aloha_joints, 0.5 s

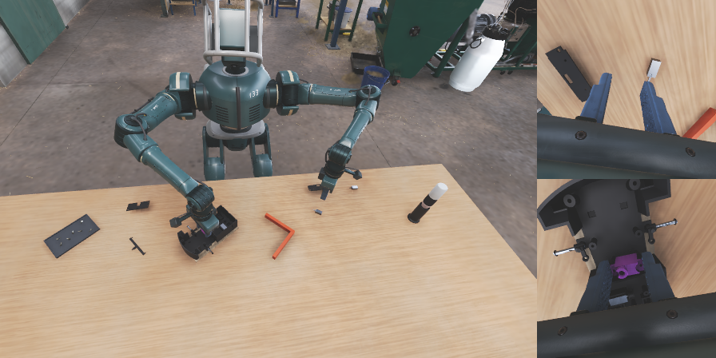R joints 104 24 -117 76 -72 80 99, 528 -159 60, -9 -8 -99, -79 -60 12, 36. L joints 114 61 -120 107 -81 79 97, 436 311 83, 0 0 -100, 82 -57 0, 35. Torso joints 273. Base. Camera 1002 -57 863, -64 15 -75, 16 99 6
[1.994, 1.070, -2.094, 1.867, -1.420, 1.376, 1.692, 0.32, 1.808, 0.417, -2.038, 1.326, -1.248, 1.403, 1.733, 0.33, 0.273, 0.000, 0.000, 0.000]

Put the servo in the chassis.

[1.993, 1.070, -2.094, 1.866, -1.420, 1.376, 1.692, 0.31, 1.803, 0.411, -2.037, 1.316, -1.249, 1.401, 1.730, 0.27, 0.273, 0.000, 0.000, 0.000]
